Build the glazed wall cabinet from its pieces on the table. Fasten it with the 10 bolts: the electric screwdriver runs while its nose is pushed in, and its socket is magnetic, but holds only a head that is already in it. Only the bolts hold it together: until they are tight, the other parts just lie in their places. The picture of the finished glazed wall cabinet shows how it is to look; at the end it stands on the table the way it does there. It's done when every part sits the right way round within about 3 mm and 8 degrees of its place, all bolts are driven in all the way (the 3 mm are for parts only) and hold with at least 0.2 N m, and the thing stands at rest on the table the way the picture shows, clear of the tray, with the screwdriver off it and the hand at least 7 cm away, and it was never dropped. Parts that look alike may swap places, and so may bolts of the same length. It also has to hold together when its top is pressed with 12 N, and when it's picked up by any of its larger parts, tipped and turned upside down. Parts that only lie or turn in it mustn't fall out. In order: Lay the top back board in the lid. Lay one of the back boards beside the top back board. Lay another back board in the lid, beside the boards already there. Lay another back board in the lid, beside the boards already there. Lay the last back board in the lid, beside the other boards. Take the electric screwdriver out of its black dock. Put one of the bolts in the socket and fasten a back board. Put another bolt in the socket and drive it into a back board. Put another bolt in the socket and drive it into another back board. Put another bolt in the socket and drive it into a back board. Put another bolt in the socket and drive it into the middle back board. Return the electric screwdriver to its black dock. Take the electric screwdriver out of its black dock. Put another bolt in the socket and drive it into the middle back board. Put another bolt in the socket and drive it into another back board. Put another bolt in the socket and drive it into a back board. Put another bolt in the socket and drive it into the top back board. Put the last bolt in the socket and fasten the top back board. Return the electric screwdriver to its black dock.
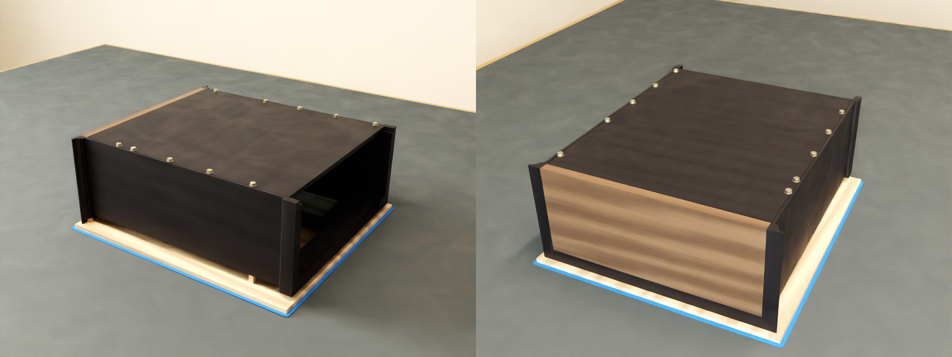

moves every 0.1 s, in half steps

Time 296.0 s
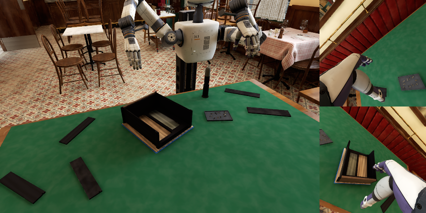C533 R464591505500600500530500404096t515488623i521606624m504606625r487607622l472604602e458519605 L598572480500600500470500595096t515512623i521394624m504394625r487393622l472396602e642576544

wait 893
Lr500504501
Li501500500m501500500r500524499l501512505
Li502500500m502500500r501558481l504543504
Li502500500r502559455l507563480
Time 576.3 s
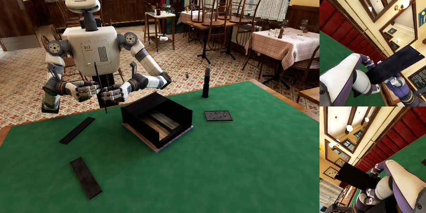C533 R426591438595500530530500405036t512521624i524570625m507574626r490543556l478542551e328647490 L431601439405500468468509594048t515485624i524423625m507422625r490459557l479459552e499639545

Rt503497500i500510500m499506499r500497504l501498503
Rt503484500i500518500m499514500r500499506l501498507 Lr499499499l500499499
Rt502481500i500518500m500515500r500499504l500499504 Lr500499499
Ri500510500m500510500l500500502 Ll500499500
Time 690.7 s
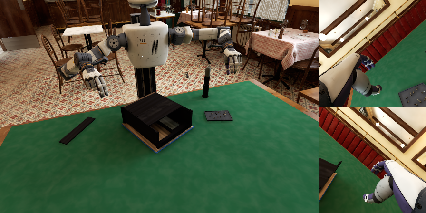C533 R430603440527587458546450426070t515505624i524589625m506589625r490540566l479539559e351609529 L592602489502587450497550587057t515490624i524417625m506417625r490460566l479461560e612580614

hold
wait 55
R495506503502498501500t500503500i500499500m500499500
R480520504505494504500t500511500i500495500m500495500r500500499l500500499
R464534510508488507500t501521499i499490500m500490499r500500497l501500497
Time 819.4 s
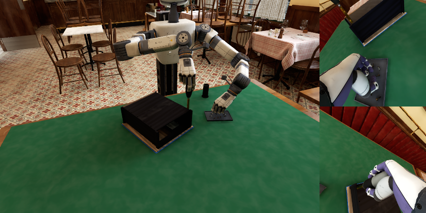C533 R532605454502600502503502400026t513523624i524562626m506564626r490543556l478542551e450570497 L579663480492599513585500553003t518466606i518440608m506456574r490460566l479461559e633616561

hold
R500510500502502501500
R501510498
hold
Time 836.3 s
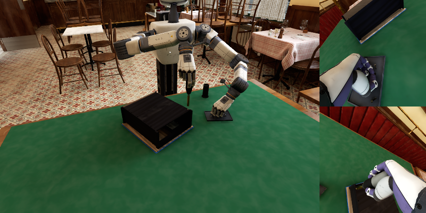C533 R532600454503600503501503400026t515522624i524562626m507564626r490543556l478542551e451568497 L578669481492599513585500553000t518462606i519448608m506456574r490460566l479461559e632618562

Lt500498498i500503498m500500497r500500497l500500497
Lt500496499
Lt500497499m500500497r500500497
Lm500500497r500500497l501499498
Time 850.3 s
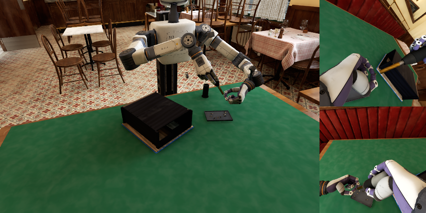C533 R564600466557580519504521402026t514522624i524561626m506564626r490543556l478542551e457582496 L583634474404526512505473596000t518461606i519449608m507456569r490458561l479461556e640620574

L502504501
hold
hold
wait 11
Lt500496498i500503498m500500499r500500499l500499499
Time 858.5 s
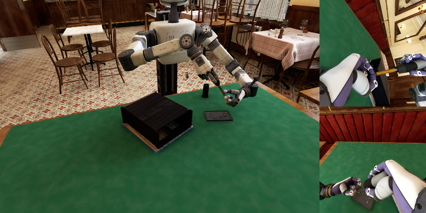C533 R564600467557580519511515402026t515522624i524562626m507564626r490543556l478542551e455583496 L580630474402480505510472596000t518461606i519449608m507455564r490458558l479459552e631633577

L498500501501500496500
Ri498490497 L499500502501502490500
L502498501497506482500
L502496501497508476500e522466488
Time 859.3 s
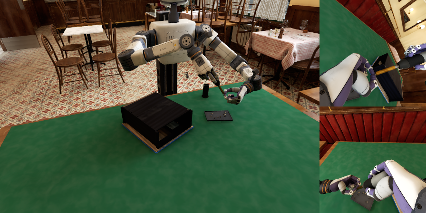C533 R564600467557580519511515402026t515522624i524562626m507564626r490543556l478542551e455583496 L581630474401509513510472596000t518461606i519449608m507455564r490458558l479459552e637623574

L502494499497508468500
R500498500502502501500 L502494501495506469500
R500498500510514503500 L500494500491500474500
R500498500513520504500 L500494500492494479500
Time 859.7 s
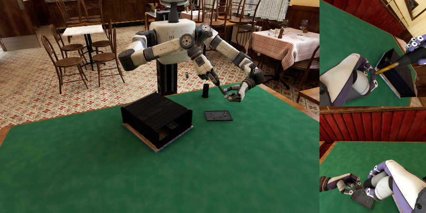C533 R564600467557580519508518402026t515522624i524562626m507564626r490543556l478542551e456583496 L581630474406529515507473596000t518461606i519449608m507455564r490458558l479459552e640617572

R499498502502504501500 L500498500499500491500
R499496502487482496500 L500500500506510502500
R498498499479468494500 L496502499512514510500
R498498499481470494500 L497502497512512510500
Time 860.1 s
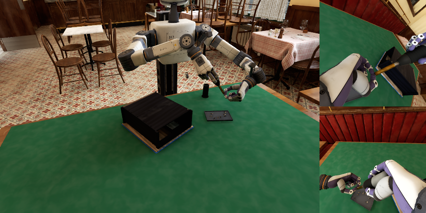C533 R564600467557580519515513402026t515522624i524562626m507564626r490543556l478542551e454584496 L581630474407530520511471595000t518461606i519449608m507455564r490458558l479459552e639616570

R498498499495490496500 L498500499505504506500
R499496502506510500500 L501498502496496501500
R501496502508514502500
Rm498486494 L501500502498496499500
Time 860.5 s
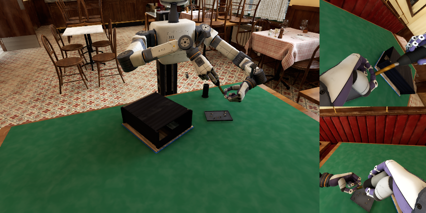C533 R564600467557580519515513402026t515522624i524562626m507564626r490543556l478542551e454584496 L581630474406528520511471595000t518461606i519448608m507455564r490458558l479459552e639617570

hold
hold
hold
hold
hold
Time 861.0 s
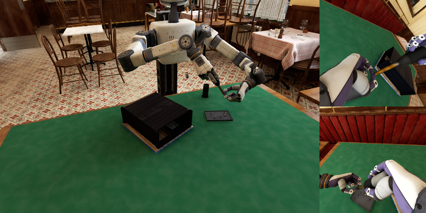C533 R564600467557580519515513402026t515522624i524562626m505564626r490543556l478542551e454584496 L581630474406528519511471595000t518461606i519448608m507455564r490458558l479459552e639617570

hold
Lt500496498
L500502500t500497498i500503499m500500501l500500501
L502504501i500502499r500500501
L504506501m500501502
L506506502r500501502l500501501
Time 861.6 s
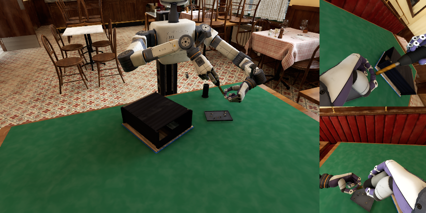C533 R564600467557580519515513402026t515522624i524562626m505564626r490543556l478542551e454584496 L582631474406528519511471595000t518461606i519448608m507456565r490458558l478459553e639617570

Lm500500502l500501502
Lt500497499
Lm500500502r500500501
Rt502525493 Lt500498499
hold
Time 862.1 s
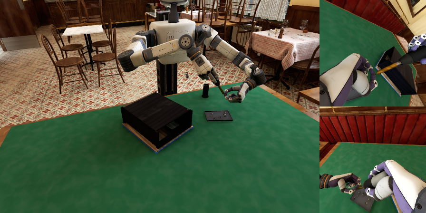C533 R564600467557580519515513402026t515522624i524562626m505564626r490543556l478542551e454584496 L582631474406528519511471595000t518461606i519448608m507456568r490459560l478460555e639617570

hold
Lr500500501
Ll501500501
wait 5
Rt502525493
hold
hold
Lm500500501
Rt501525493
hold
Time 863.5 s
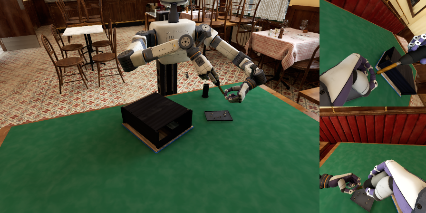C533 R564600467557580519515513402026t514522624i524562626m505564626r490543556l478542551e454584496 L582631474406528519511471595000t518461606i519448608m507456569r490459561l479460556e639617570

hold
hold
hold
hold
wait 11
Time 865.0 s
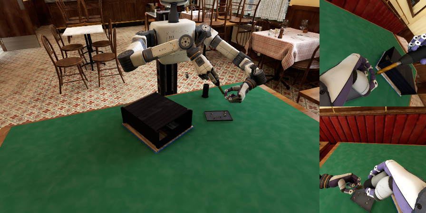C533 R564600467557580519515513402026t514522624i524561626m505564626r490543556l478542551e454584496 L582631474406528519511471595000t518461606i519448608m507456569r490459561l479460556e639617570

hold
hold
hold
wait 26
Rm501486494 Li501503498
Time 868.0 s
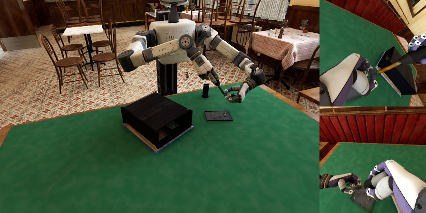C533 R564600467557580519515513402026t514522624i524561626m505564626r490543556l478542551e454584496 L582631474406528519511471595000t518461606i519448608m507456569r490459561l479460556e639617570

Lt500499500
Rm500487494
hold
Ri498490496 Lt500498499
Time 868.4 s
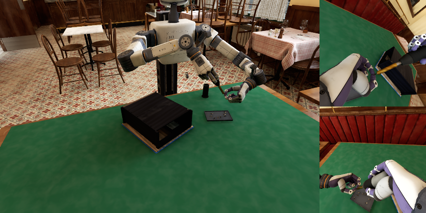C533 R564600467557580519515513402026t514522624i524561626m507564626r490543556l478542551e454584496 L582631474406528519511471595000t518461607i520449608m507456569r490459561l479460556e639617570

hold
hold
Ri498490497
hold
hold
Rt503526492
hold
Li500502499
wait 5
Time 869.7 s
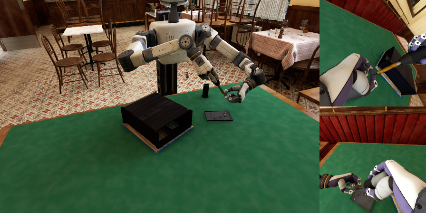C533 R564600467557580519515513402026t514522624i524561626m507565626r490543556l478542551e454584496 L582631474406528519511471595000t517461607i519449608m507456569r490459561l479460556e639617570

hold
hold
hold
hold
hold
Lt501498499
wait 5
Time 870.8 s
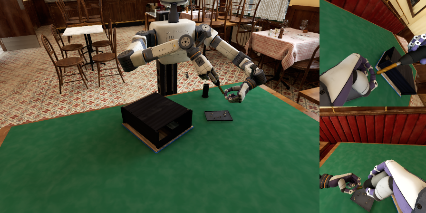C533 R564600467557580519515513402026t514522624i524561626m507565626r490543556l478542551e454584496 L582631474406528519511471595000t518461607i519449608m507456569r490459561l479460556e639617570

hold
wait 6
Rt503525492
hold
hold
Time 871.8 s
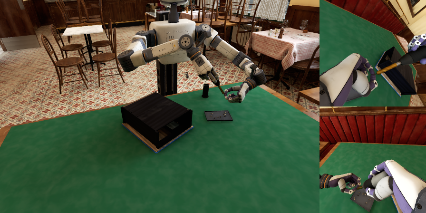C533 R564600467557580519515513402026t514522624i524561626m507565626r490543556l478542551e454584496 L582631474406528519511471595000t518461607i519449608m507456569r490459561l479460556e639617570

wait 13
Lt500497498
hold
Rt503525493
hold
hold
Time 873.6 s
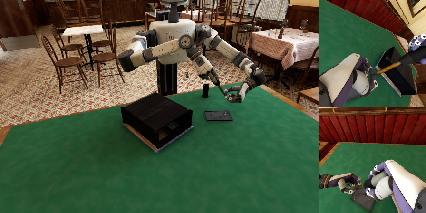C533 R564600467557580519515513402026t515522624i524561626m507564626r490543556l478542551e454584496 L582631474406528519511471595000t518461606i519449608m507456569r490459561l479460556e639617570

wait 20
Rm499487495
hold
hold
hold
hold
hold
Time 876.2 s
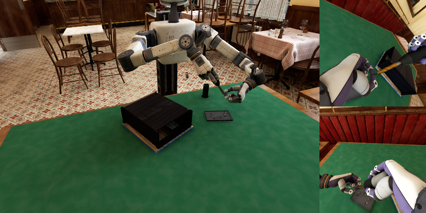C533 R564600467557580519515513402026t515522624i524561626m506565626r490543556l478542551e454584496 L582631474406528519511471595000t518461606i519449608m507456569r490459561l479460556e639617570

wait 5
L499500502t500499499i500501499
Lt500499500i500501500
Lt500502500i500498500
Lt500504500i500496500
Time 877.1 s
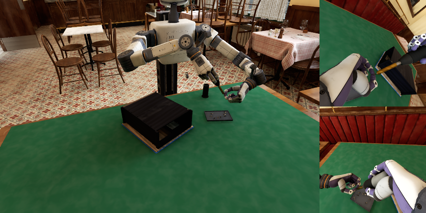C533 R564600467557580519515513402026t515522624i524561626m506564626r490543556l478542551e454584496 L582631474406528519511471595000t518461606i519448608m507456569r490459561l479460556e639617570

L500500500t500505500i499495500
Lt500502500i499494500m500500502r500500501l500500501
Lm500500503r500500502l500500502
Li500498500m499501503r500501503
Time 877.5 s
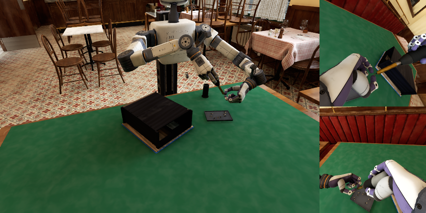C533 R564600467557580519515513402026t515523624i524561626m506565626r490543556l478542551e454584496 L582631474406528519511471595001t517465606i518442608m507456571r490459562l479460557e639617570

R494492498 L503504503m499500502r500501503l500500502
R487482496 L509516505499500496500m500500502r500500502
R471478487499500504500 L510526507497496489500r500500501
R453482475497500510500 L501526511494494477500r500500501l500501501
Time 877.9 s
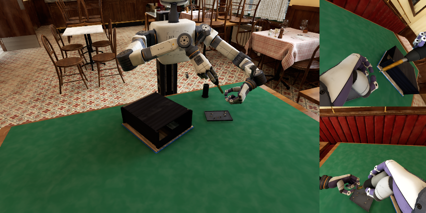C533 R562597466557580519515513402026t515523624i524561626m506565626r490543556l478542551e453583496 L583634474407531518509471595001t518465606i518441608m507457573r490459565l479460558e640618571

R436488464498502514500 L492524512493490469500e527478521
R419488457497502516500e457478510 L488522511494490465500
R412486454495502517500 L488522511494490465500
R408486451494502519500 L486520510494490465500
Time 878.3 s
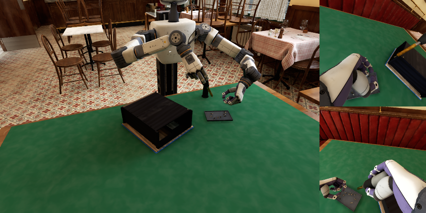C533 R549596458550585517513512402026t515523624i524561626m506565626r490543556l478542551e445579498 L582639476414550512498474597001t518465606i518441608m507457574r490460566l479461559e644612575

R408488451494502521500 L486522512494490465500
R409488449494502521500t502525492 L486520512494490465500
R411488450494502521500e467480513 L486522512496490465500
R409488449496502520500 L486522510497490463500e503488490
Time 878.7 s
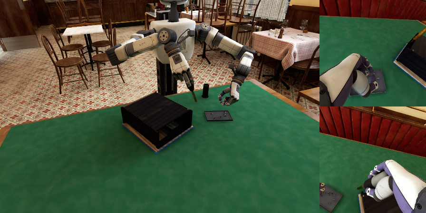C533 R528594447536593512509509401026t515523624i524561626m506565626r490543556l478542551e438576501 L580645478430571503484480597001t518465606i518441608m507457574r490460566l479461559e647608576

R407490449496502520500t502525493e473482513 L486522510497490463500
R411496448494502521500 L484524510498490464500
R414490447494502521500 L485518508498490464500
R413496448494502521500 L484520510498490464500
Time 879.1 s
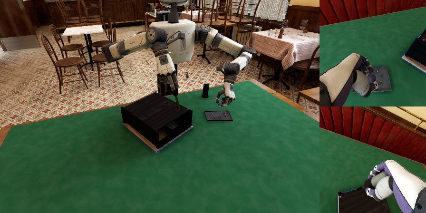C533 R510593436523597508507507400026t514523624i524561626m506565626r490543556l478542551e433573503 L578650480450586498473487595001t518465606i518441608m507457574r490460566l479461559e645608572

R411498448494502519500e483488507 L484524510498490464500e480498471
R411504448494502519500 L484524510498490464500
R415508449496502520500 L484526510500490465500
R427516457497502518500 L484530510502490467500
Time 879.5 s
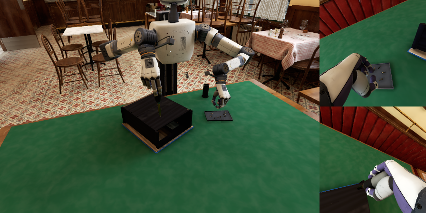C533 R491594425510599505505504400026t515523624i524561626m506565626r490543556l478542551e430572504 L576655482473596494464496593001t518465606i518441608m507457574r490460566l479461559e641609566

R445520469496502513500 L487532509501492471500
R470526482 L494536506
R487524494 L499532504
R498512499 L502518501
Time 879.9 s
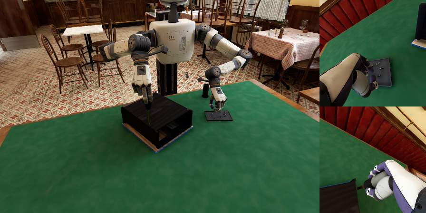C533 R483599420504600503504503400026t515523624i524561626m506565626r490543556l478542551e429574505 L574662483485599493461500592001t518465606i518441608m507457574r490460566l479461559e637612563

hold
hold
L499500502
hold
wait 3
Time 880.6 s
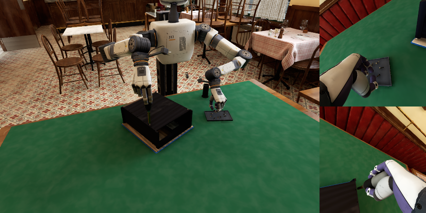C533 R484600421504600503504503400026t515523624i524561626m506565626r490543556l478542551e429574505 L574663483485599494461500592001t518465606i518441608m507457574r490460566l479461559e636612563

hold
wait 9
Rt501525492
hold
hold
